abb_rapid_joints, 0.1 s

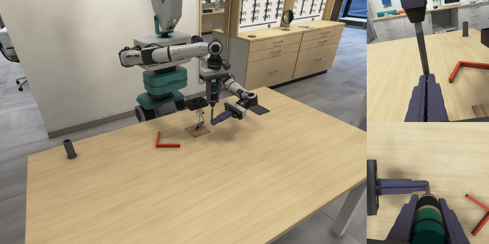R joints 104 3 -91 51 -79 100 60, 560 -30 267, 0 -1 -100, -19 -98 1, 34. L joints 49 13 -33 50 -72 80 -86, 563 -20 139, -8 -97 -24, -100 9 0, 2. Torso joints 336. Base. Camera 1342 -708 784, -71 46 -53, 56 83 -3
T_ROB_R: MoveAbsJ [104.1,3.1,-90.6,51.2,-79.1,99.6,60.0], vmax, fine, tool0;
T_ROB_R: g_MoveTo 34.2;
T_ROB_L: MoveAbsJ [49.4,12.7,-33.2,50.0,-72.1,80.1,-86.4], vmax, fine, tool0;
T_ROB_L: g_MoveTo 1.7;
Set_torso [335.6];
Set_base [0.0,0.0,0.0];

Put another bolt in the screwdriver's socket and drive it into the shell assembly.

T_ROB_R: MoveAbsJ [103.8,3.2,-89.9,51.0,-79.1,99.8,50.3], vmax, fine, tool0;
T_ROB_R: g_MoveTo 24.2;
T_ROB_L: MoveAbsJ [49.3,12.8,-33.1,50.0,-72.0,80.1,-86.5], vmax, fine, tool0;
T_ROB_L: g_MoveTo 0.4;
Set_base [0.1,0.0,0.0];
